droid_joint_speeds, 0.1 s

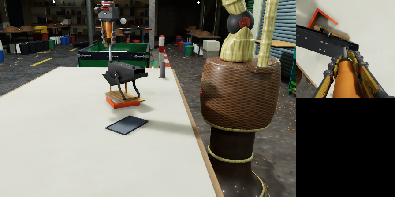R joints -2 25 18 76 -1 61 117, 694 17 271, -1 -2 -100, 91 -42 0, 25. Torso joints 215. Base. Camera 454 1289 400, 3 -95 -31, -100 -3 1

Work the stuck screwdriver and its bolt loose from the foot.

[0.00, 0.00, 0.00, 0.00, 0.00, 0.00, 0.00, 0.95, 0.000, 0.000, 0.000, 0.00]
